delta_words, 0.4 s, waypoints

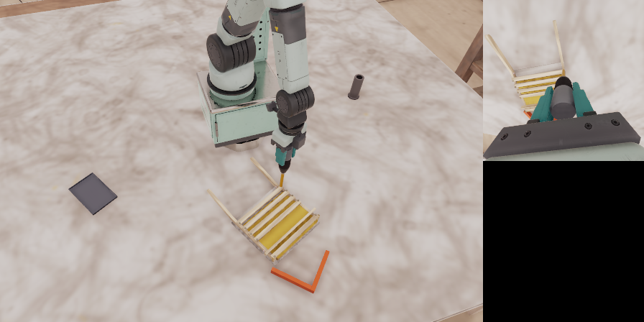R 131 819 669, -1 100 0, 72 1 69, 36. Camera 1010, 0 78 62, 100 0 0

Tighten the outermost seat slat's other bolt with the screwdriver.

R left 1 up 4 tipaway 1 close 36
